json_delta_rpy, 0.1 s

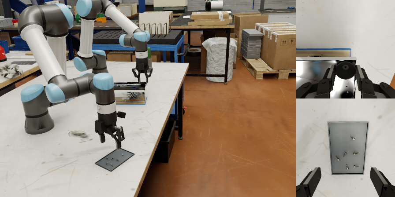R 556 -634 86, 0 0 -100, 92 -40 1, 85. L 514 65 125, 1 0 -100, 99 15 1, 37. Camera 982 -1584 703, -24 89 -38, 97 24 -4

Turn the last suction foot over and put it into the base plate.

{"left": {"grip": 0.61}}
